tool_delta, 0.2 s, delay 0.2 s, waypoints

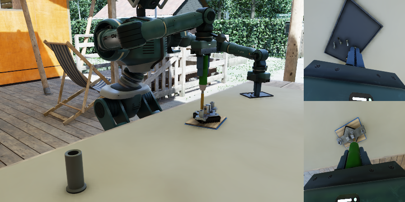R 197 177 1064, 0 100 -1, -67 0 -74, 31. L 565 364 1453, 0 100 0, 57 0 -82, 3. Base. Camera 379, 0 26 96, 100 1 0

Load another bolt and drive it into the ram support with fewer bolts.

R500500499500499500469 L501501500500500501497 B500500500
